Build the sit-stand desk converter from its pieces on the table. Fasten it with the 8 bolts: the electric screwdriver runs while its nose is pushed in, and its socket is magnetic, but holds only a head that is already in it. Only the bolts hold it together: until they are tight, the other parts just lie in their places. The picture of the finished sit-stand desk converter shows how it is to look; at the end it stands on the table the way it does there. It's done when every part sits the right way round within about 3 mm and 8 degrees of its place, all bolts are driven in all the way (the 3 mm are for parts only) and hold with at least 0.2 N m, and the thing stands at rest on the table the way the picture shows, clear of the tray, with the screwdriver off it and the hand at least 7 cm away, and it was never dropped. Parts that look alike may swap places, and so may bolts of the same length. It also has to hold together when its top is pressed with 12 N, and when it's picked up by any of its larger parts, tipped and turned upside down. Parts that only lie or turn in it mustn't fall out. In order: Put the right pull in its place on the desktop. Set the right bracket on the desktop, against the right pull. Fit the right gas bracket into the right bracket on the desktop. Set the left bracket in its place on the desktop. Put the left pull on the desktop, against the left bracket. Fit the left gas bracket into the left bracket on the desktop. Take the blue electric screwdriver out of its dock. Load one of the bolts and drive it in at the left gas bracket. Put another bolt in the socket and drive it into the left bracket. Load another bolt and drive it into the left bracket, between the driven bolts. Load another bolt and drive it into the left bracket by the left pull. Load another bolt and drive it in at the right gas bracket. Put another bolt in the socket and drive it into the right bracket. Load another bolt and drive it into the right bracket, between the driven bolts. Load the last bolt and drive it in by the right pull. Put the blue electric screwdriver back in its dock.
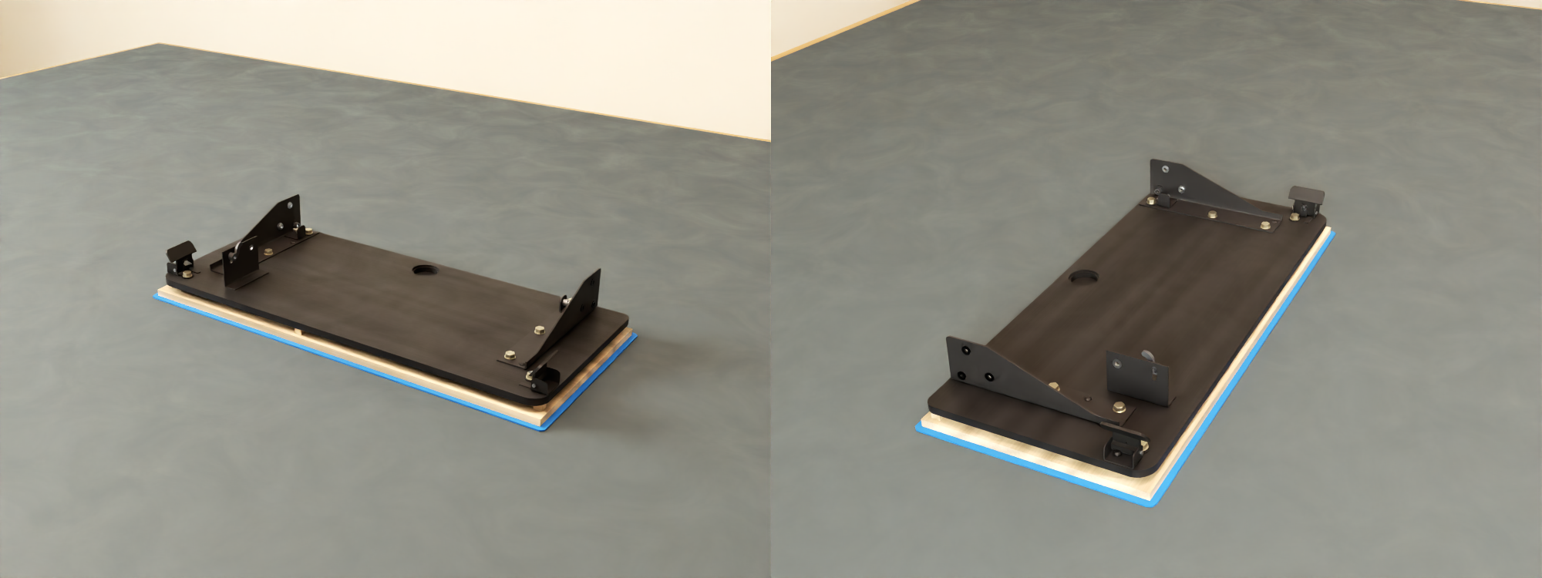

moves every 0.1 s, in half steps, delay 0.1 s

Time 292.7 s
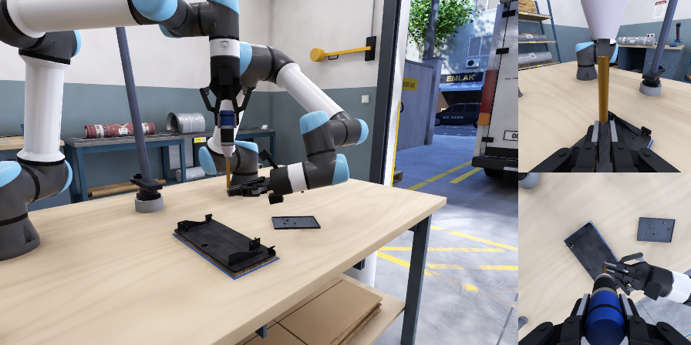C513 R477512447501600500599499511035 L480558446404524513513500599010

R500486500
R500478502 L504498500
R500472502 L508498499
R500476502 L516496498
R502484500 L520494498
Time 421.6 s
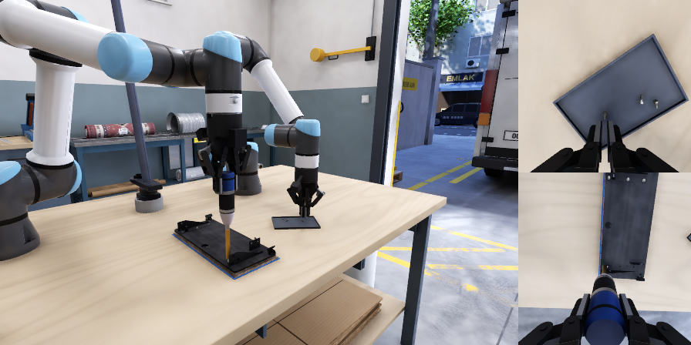C513 R479545409500600501572499570035 L536589484500600500414500551006

L500508500
L500504500
L500502500
hold
hold
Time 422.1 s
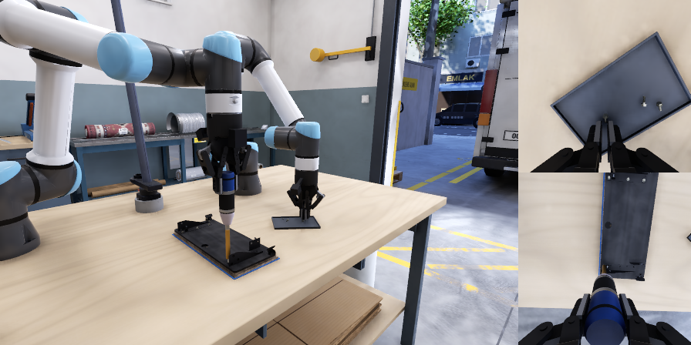C513 R479545409500600501572499570035 L536591484500600500414500552006

hold
hold
hold
hold
L498500502
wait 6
R500500500
hold
R500502500
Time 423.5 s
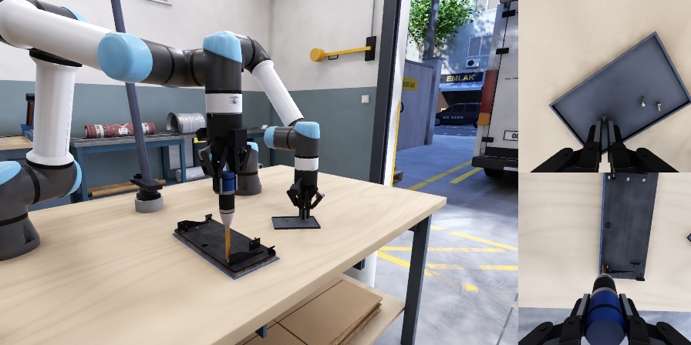C513 R479545409500600501572499570035 L536591484500600500414500552006

R500502500
R500502500
R500502500
R500502500
R500502500
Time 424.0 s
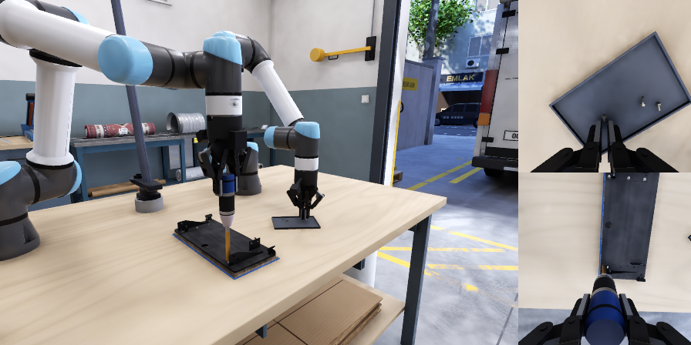C513 R479546409500600501572499570035 L536591484500600500414500552006

hold
R500502500
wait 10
R500504500
R500506500
hold
hold
R500506500
hold
